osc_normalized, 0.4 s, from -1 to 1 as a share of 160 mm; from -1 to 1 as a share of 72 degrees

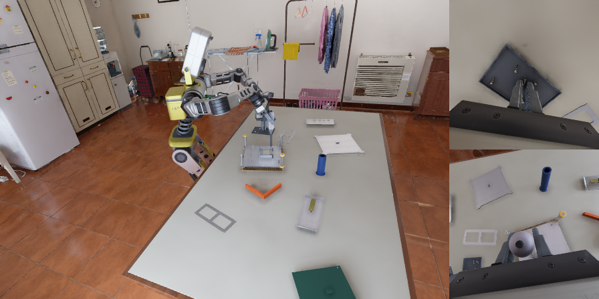R 497 -241 239, 55 -15 -82, -26 -96 0, 35. L 483 98 21, -1 1 -100, 99 12 -1, 9. Base. Camera 296 -1560 873, -6 85 -52, 100 1 -9

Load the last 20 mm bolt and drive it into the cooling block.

[0.006, -0.003, -0.044, 0.000, 0.000, 0.000, 0.74, -0.004, 0.001, -0.036, 0.000, 0.000, 0.000, 0.83, 0.000, 0.000, 0.000]
